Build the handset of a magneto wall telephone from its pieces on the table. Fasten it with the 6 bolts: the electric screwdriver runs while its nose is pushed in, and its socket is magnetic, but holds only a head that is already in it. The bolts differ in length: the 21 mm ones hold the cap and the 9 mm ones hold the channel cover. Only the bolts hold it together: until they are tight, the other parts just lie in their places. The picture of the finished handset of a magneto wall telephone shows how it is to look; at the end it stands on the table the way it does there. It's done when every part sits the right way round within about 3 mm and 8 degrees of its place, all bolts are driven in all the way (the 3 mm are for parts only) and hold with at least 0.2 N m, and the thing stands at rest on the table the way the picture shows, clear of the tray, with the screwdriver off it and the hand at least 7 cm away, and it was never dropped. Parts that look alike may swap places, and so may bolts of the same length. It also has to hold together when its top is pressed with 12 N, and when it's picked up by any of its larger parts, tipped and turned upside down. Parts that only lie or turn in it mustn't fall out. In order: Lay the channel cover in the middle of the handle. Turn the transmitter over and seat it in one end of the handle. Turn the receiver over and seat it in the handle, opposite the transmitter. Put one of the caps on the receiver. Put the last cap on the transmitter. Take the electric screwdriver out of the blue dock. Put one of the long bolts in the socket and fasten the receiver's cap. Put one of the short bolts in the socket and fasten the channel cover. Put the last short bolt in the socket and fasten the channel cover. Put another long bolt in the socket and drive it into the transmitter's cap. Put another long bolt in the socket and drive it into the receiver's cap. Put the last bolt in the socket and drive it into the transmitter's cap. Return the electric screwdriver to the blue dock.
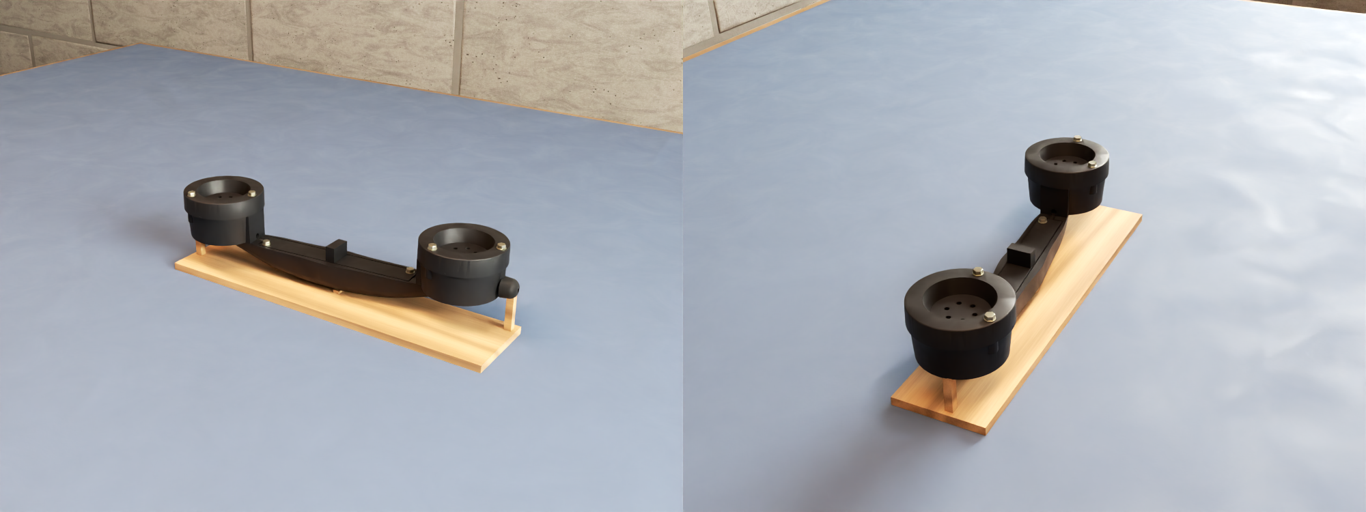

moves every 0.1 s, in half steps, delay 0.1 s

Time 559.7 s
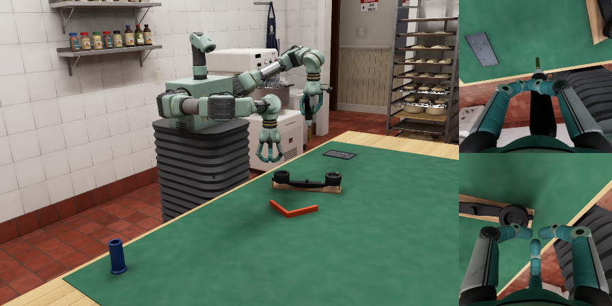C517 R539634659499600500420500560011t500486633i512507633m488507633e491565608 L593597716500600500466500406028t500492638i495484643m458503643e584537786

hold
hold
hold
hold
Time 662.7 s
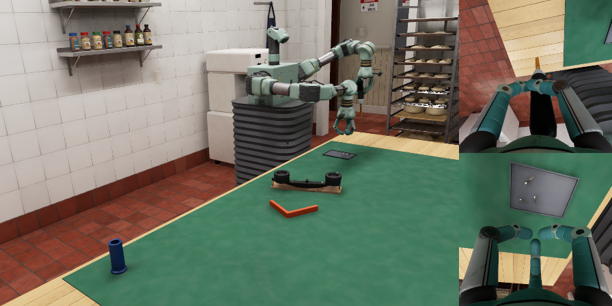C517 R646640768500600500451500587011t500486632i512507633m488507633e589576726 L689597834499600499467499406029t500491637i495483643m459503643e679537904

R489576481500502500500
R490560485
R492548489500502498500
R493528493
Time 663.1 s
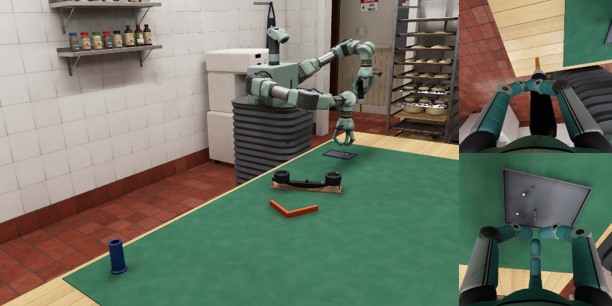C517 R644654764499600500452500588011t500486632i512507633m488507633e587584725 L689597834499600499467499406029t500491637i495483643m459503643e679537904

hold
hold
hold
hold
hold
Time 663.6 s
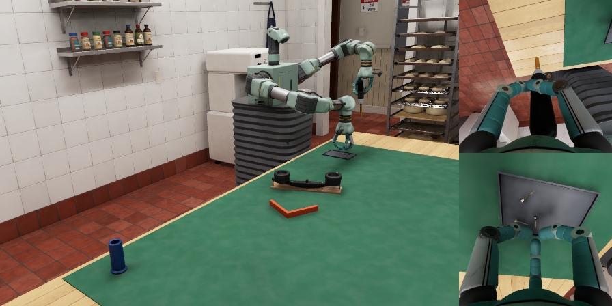C517 R644658764500600500452500588011t500486632i512507633m488507633e586587725 L689597834499600499467499406029t500491637i495483643m459503643e679537904

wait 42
R495500495
R488506488
R483510480502498500500t500501499i498499499m502499499
R480512477t500502499i497498498m503498498
R483514478
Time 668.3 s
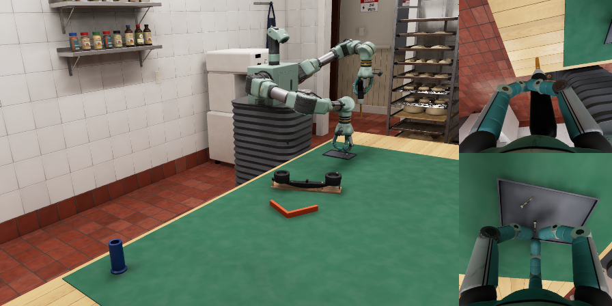C517 R642659762500600500452500588010t500487632i511507632m489506632e585588724 L689597834499600499467499406029t500491637i495483643m459503643e679537904

R490516483
R495514491t500500501i501500501m499501501
R497508496
hold
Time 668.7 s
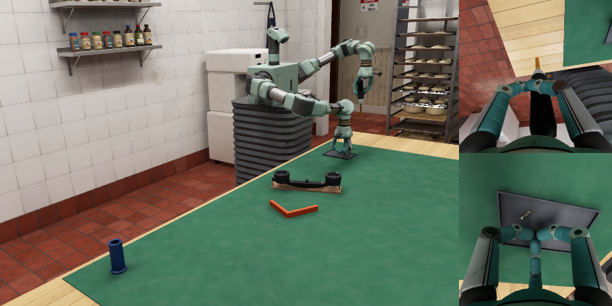C517 R641662759500600501451499587007t500488632i510506631m490506631e582589722 L689597834499600499467499406029t500491637i495483643m459503643e679537904

Ri501501501
Rt500505500i496498501m503498501
hold
Rt500505500m504498500
Rt500505500i495497500m505497500
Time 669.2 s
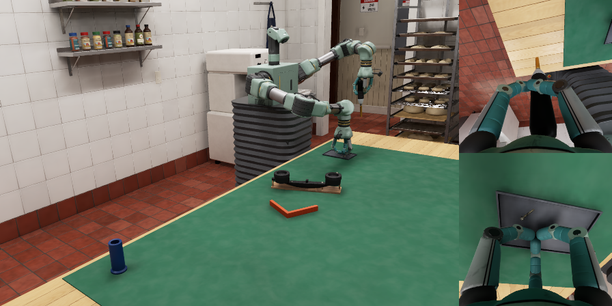C517 R641662759500600501451499587003t500491633i508505633m491505633e582590722 L689597834499600499467499406029t500491637i495483643m459503643e679537904

R494498499t500501500i498499499m502499499
R487498496t500503498i496497497m504498497
R479498493i495497496m504497496
R475498492t500504498m504497497
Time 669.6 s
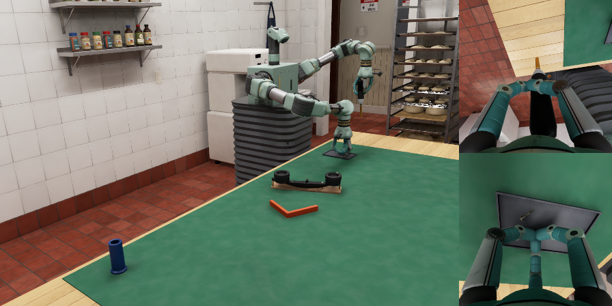C517 R640662759500600501451500587000t500493633i507504634m493504633e582590722 L689597834499600499467499406029t500491637i495483643m459503643e679537904

R477498493t500503498i496498497
Rt500499499i500500498m500500499
Rt500494499i504502499m496502499
Rt500493499i505503499m495503499
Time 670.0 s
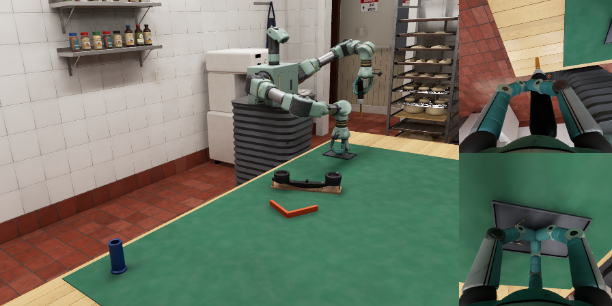C517 R637662757500600501451500587000t500493633i507504633m493504633e579590720 L689597834499600499467499406029t500491637i495483643m459503643e679537904

R498498500t500495500m496502500
hold
hold
Ri501500500
R498490502
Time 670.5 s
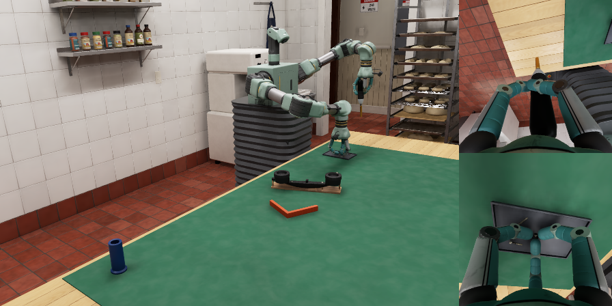C517 R637662757500600501451499587011t500486632i512507632m489507632e579590720 L689597834499600499467499406029t500491637i495483643m459503643e679537904

R501478508
R508468515
R514468526
R516476526
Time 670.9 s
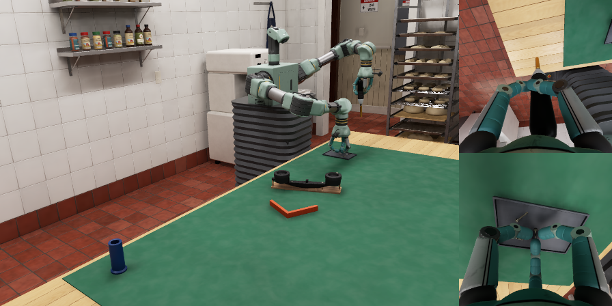C517 R638659759500600501451499587011t500486632i512507632m489507632e580588720 L689597834499600499467499406029t500491637i495483643m459503643e679537904

hold
hold
hold
R496496501
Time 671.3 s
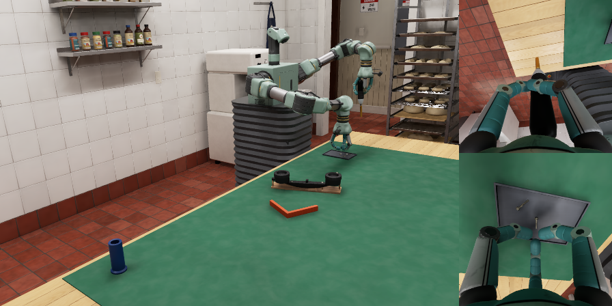C517 R640657762500600501451500587011t500486632i512507632m489507632e583587722 L689597834499600499467499406029t500491637i495483643m459503643e679537904

hold
hold
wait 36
R498500500
R498508500
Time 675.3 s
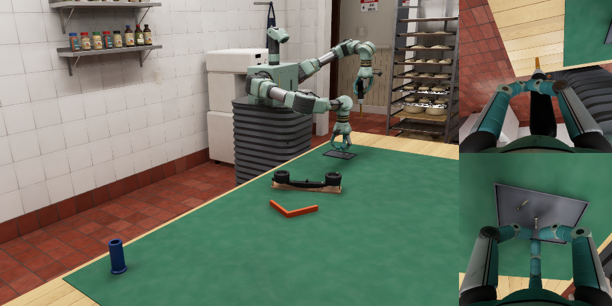C517 R640657762500600501451499587011t500486632i512507632m489507632e583587722 L689597834499600499467499406029t500491637i495483643m459503643e679537904

R496518501
R496524501
R496526501500500500500
R496524501
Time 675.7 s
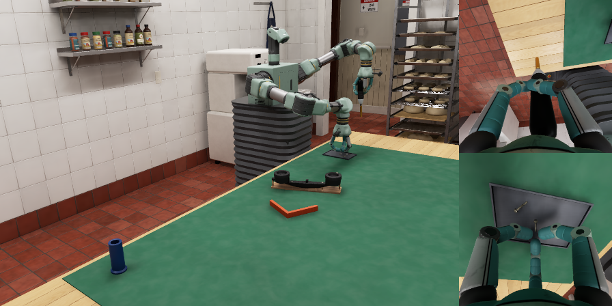C517 R640660762500600501451499587011t500486632i512507632m489507632e583588722 L689597834499600499467499406029t500491637i495483643m459503643e679537904

R496520501
hold
R498504500
hold
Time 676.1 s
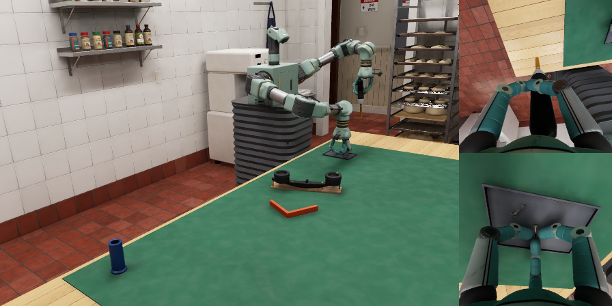C517 R640664762500600501451499587011t500486632i512507632m489507632e583591723 L689597834499600499467499406029t500491637i495483643m459503643e679537904

hold
Rt500502499i497498498m503498498
Rt500504498i494497497m506497497
Rt500505497i493496495m507496495
Rt500504498i494497497m505497497
Rt500503499m504498498
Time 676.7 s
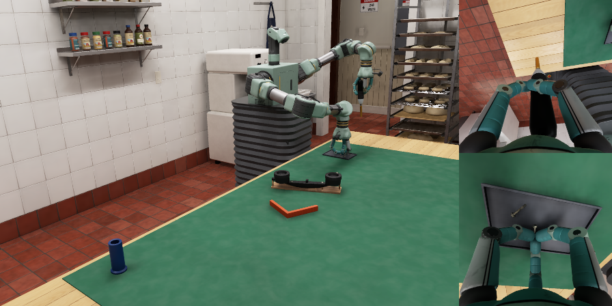C517 R640664762500600501451499587001t500490630i508504630m493504630e583591723 L689597834499600499467499406029t500491637i495483643m459503643e679537904

hold
Rt500501501i499499500m501500501
R498494500m501499500
R498488500t500501500i498499499m502499500
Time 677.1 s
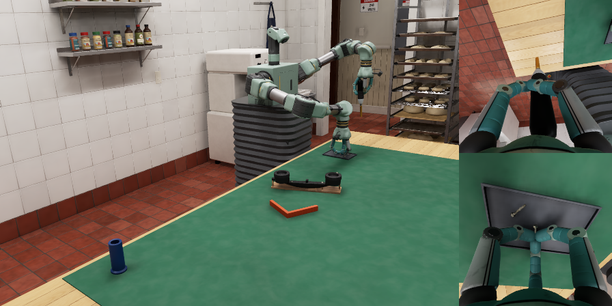C517 R640664762500600501451499587000t500491631i507504631m494504630e583591723 L689597834499600499467499406029t500491637i495483643m459503643e679537904

R498482500
R496478501
R496478501t500502500m502499499
R496476501
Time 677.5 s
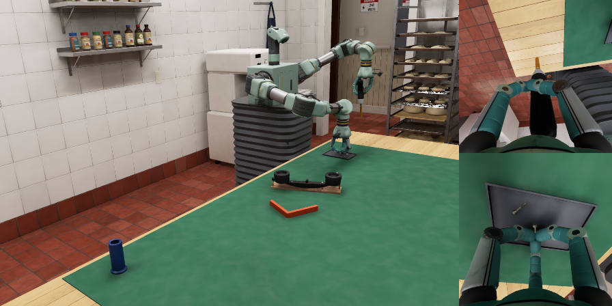C517 R640661762500600501451499587000t500491631i508504631m494503631e583590723 L689597834499600499467499406029t500491637i495483643m459503643e679537904

R496476501i497499499
R498476500t500502499
R498478500i496498498m503498499
hold
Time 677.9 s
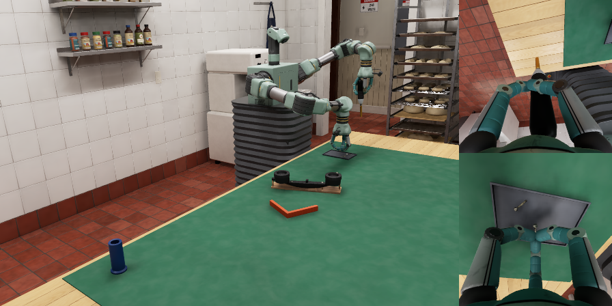C517 R640658762500600501451499587000t500492632i507504632m494504631e583588722 L689597834499600499467499406029t500491637i495483643m459503643e679537904

hold
Rm503498498
Rt500503499
hold
hold
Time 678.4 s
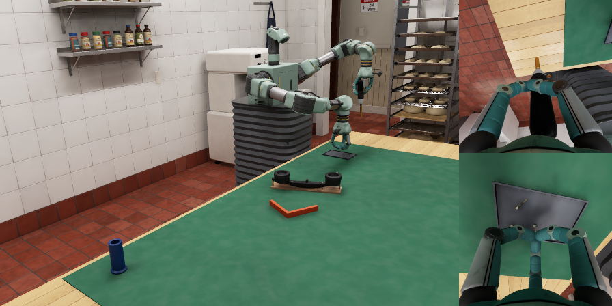C517 R640657762500600501451499587000t500492632i507504632m494504631e583587722 L689597834499600499467499406029t500491637i495483643m459503643e679537904

hold
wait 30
R496496499500498500500 L496494499
R496490499505478491500 L490490487
R496480499512450482500 L482486472498498502500
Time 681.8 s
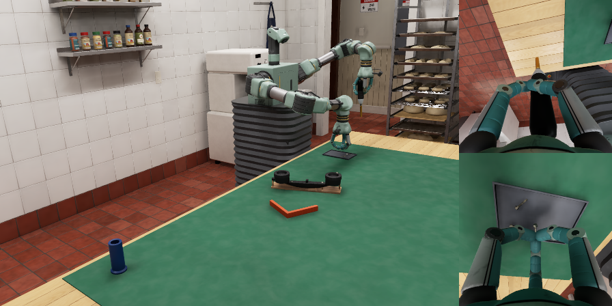C517 R640657762500600501451499587000t500492632i507504632m494504631e583587722 L689597834499600499467499406029t500491637i495483643m459503643e679537904

R493472497516426471500 L475482455499496504500
R493468495517414465500 L470478444497496507500
R493468495514412460500 L466474434497496507500
R493466497512414458500 L463470427495496509500
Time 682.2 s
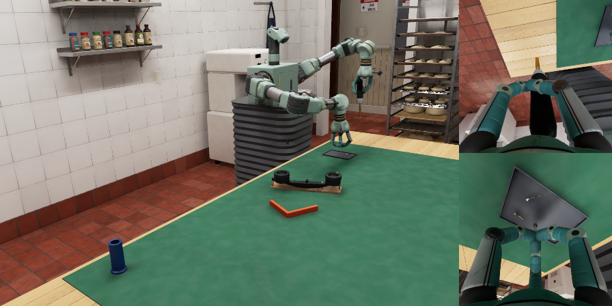C517 R640653762513598512420503561000t500492632i507504632m494504631e575586717 L685595826497600498469497405029t500491637i495483643m459503643e680536899

R494468499506416455500 L462468421495494509500
R496468499503418451500 L460468417495494509500
R498470498499418448500 L458468417497494508500
R497470496496420446500 L458470417495494509500
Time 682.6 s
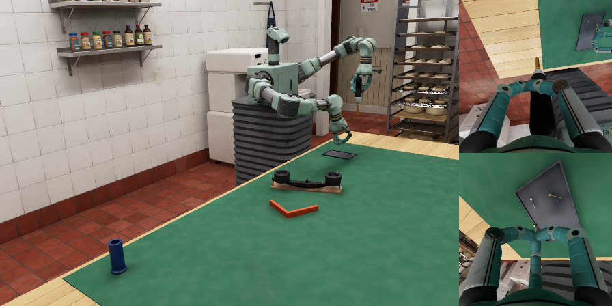C517 R640648762529592526405525517000t500492632i507504632m494504631e564587712 L679591813492600495472493404029t500491637i495483643m459503643e681534888

R497470494492422443500 L460472419495494509500
R495472495489426441500 L462472421495494509500
R497472494487428437500 L465472422495494509500
R499472494485430436500 L465472422497494508500
